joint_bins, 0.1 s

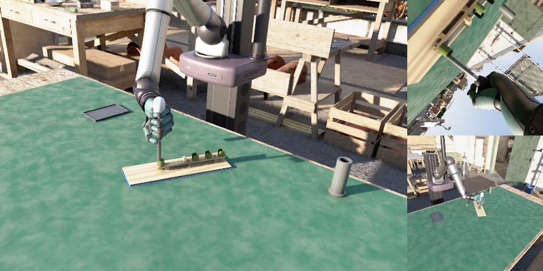R joints -4 57 9 97 -54 -58 -75, 660 259 143, 94 31 -10, -32 94 -11, 0, tips 35 65 102, 20 39 67, 5 37 67, -9 32 64, -22 31 61. Torso joints 655. Base. Camera 1290 919 604, -71 -54 -44, -62 78 5

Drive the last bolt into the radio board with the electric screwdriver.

128 128 128 128 128 128 128 0 128 128 128 128 128 128 128 128 128 128 128 128 128 128 128 128 128 128 128
